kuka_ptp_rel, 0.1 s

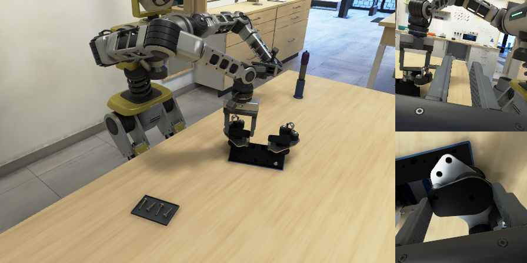R joints 109 6 -124 87 -67 61 136, 445 -6 98, 1 0 -100, -92 -40 -1, 76. L joints 43 88 -82 93 12 94 -131, 299 312 205, 0 -96 26, -100 -1 -4, 24. Torso joints 360. Base. Camera 919 -796 638, -55 66 -51, 77 64 0

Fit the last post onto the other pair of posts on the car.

R: PTP_REL {A1 -0.09, A2 -0.04, A3 -0.08, A4 0.05, A5 -0.11, A6 -0.14, A7 0.11}
R: GRIP(66.0)
